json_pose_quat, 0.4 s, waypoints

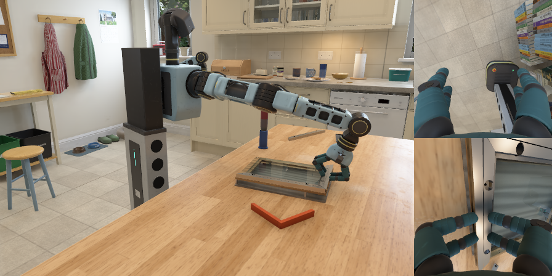R 227 -692 34, -16 35 -92, -40 83 38, 12, tips 19 -14 108, 19 14 108, -19 14 108, -19 -15 108. L 423 271 199, 0 0 -100, 0 -100 0, 112, tips 19 66 131, 19 -66 131, -19 -66 131, -19 66 131. Base. Camera -723 -1248 485, 59 76 -28, 79 -61 -1
{"right": {"position": [0.227, -0.692, 0.034], "rotation": [0.039, 0.219, -0.956, -0.191], "gripper": 0.012, "thumb": [0.019, -0.014, 0.108], "index": [0.019, 0.014, 0.108], "middle": [-0.019, 0.014, 0.108], "ring": [-0.019, -0.015, 0.108]}, "left": {"position": [0.423, 0.271, 0.199], "rotation": [0.000, 1.000, 0.002, -0.001], "gripper": 0.112, "thumb": [0.019, 0.066, 0.131], "index": [0.019, -0.066, 0.131], "middle": [-0.019, -0.066, 0.131], "ring": [-0.019, 0.066, 0.131]}, "base": [0.000, 0.000, 0.000]}

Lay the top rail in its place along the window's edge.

{"right": {"position": [0.228, -0.692, 0.034], "rotation": [0.039, 0.220, -0.956, -0.193], "gripper": 0.018, "thumb": [0.019, -0.018, 0.108], "index": [0.019, 0.018, 0.109], "middle": [-0.019, 0.018, 0.109], "ring": [-0.019, -0.019, 0.108]}, "left": {"position": [0.423, 0.270, 0.199]}}
